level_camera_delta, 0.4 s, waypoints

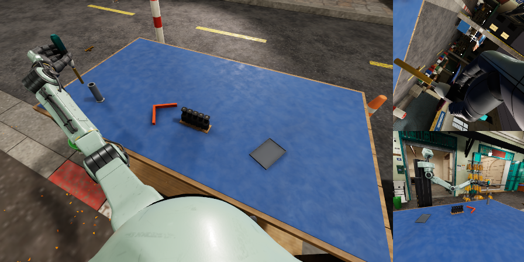R -568 375 691, 18 11 98, -98 2 18, 24, tips 17 31 149, 27 74 150, 6 74 150, -16 74 146. Base. Camera 674, 0 79 61, 100 0 0

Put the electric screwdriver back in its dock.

R500524500499502500486t501526492i499485495m500492497r500494498 B500500500
